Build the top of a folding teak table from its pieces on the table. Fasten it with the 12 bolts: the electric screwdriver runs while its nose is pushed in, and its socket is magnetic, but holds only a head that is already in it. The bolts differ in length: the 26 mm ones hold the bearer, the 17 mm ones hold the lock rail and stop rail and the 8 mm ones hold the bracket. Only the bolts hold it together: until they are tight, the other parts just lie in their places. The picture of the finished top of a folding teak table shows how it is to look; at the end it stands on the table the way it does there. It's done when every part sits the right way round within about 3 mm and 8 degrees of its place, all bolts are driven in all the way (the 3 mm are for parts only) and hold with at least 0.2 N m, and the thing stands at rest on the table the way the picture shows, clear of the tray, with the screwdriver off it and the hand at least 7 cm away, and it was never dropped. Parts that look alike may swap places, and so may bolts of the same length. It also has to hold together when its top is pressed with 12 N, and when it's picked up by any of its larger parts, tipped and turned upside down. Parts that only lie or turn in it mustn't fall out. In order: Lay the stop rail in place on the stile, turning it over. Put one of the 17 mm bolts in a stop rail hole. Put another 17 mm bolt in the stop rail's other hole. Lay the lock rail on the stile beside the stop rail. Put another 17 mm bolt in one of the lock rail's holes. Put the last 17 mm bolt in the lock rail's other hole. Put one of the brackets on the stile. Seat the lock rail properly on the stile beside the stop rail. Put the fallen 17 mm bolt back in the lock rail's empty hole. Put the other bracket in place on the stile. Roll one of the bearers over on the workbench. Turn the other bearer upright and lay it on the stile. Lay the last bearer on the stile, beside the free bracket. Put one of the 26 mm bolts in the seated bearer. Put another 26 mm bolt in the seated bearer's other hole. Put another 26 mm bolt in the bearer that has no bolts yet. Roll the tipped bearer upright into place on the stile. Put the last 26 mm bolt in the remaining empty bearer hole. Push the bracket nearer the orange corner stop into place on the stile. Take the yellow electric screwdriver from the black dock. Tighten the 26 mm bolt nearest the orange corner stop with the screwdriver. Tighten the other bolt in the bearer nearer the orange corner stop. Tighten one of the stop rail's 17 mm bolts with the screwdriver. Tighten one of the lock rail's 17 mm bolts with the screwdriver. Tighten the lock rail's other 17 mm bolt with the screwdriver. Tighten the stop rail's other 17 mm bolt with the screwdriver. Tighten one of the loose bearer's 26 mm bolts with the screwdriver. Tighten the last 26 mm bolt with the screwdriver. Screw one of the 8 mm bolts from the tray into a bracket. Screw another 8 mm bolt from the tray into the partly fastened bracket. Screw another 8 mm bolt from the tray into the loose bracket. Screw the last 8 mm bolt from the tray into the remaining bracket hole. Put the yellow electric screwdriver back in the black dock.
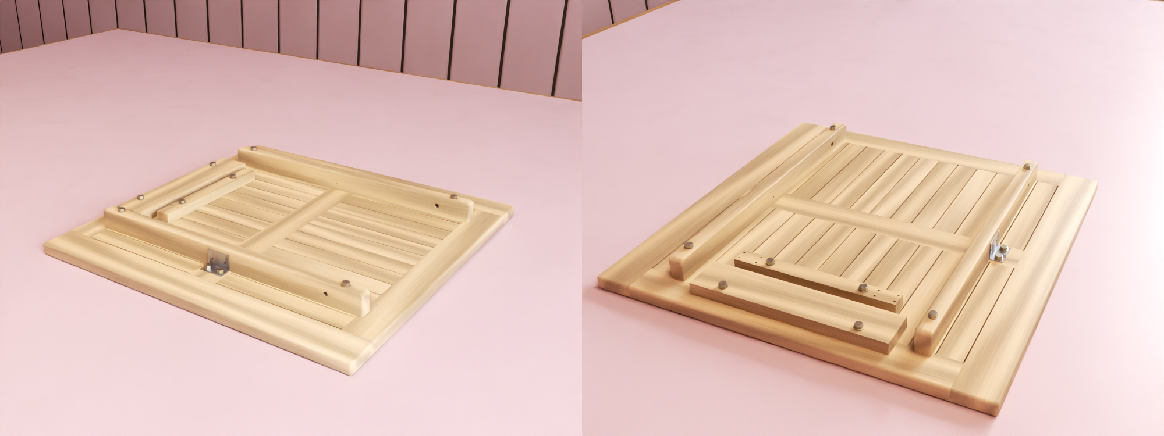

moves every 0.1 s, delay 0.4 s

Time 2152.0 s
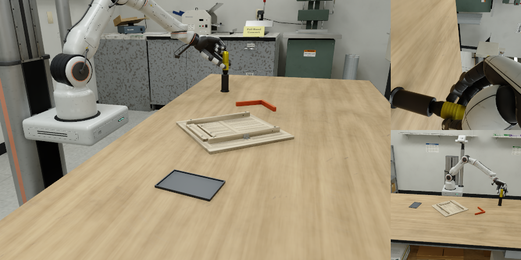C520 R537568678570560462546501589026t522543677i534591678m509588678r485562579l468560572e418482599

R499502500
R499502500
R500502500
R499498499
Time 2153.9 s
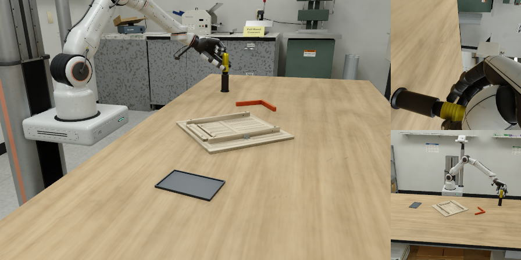C520 R537570678570560462546501589031t522540677i534593678m509590678r485562579l468560572e419483599

Rr500497505l501499506
hold
hold
Rr500500503l501500502
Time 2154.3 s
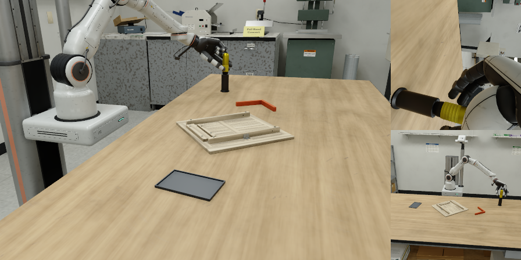C520 R537570678570560462546501589055t522528677i534605678m509605678r486559586l469557578e419483599

Rr500501502
Rr500501502
Rr500501502
hold
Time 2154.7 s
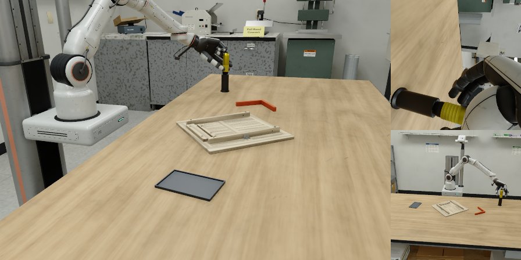C520 R537570678570560462546501589058t522527677i534606678m509606678r486556591l470556583e419483599

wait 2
R497499500
R489498504
R481496509
R478495511
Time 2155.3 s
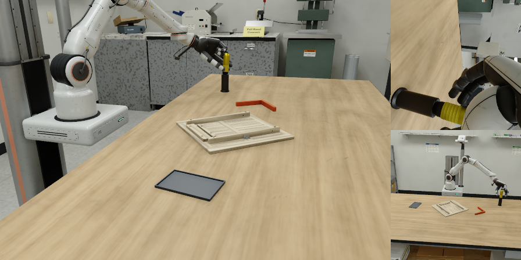C520 R537570678570560462546501589058t522527677i534606678m509606678r486557594l470556585e419483599

R478494510
R477489511
R476483511
R475480512
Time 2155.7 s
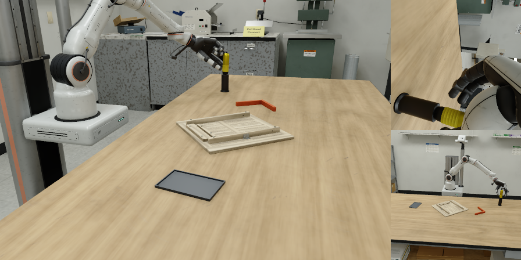C520 R531569681571560463546501589058t522527677i534606678m509606678r486557594l470556585e417482599

R478481510
R488489506
R496497501
hold
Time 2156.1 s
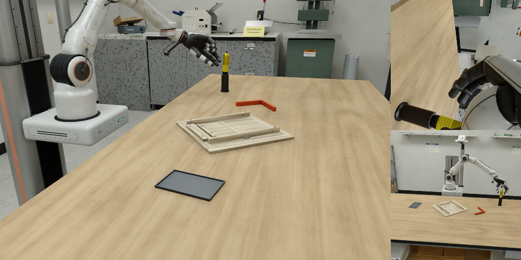C520 R521564686571560463546501589058t522527677i534606678m509606678r486557594l470556585e412480600

hold
hold
hold
hold
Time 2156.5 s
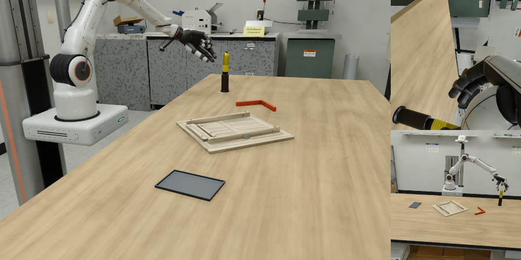C520 R517560688571560462546501589058t522527677i534606678m509606678r486557594l470556585e409478599

hold
hold
hold
hold
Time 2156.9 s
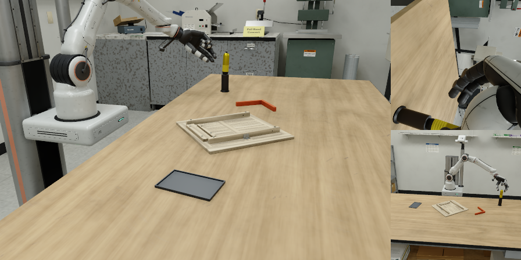C520 R517560688570560462546501589058t522527677i534606678m509606678r486557594l470556585e409478599

hold
hold
hold
hold
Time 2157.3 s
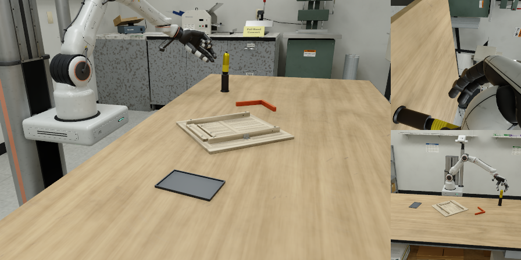C520 R517560688570560462546501589058t522527677i534606678m509606678r486557594l470556585e409478599

done
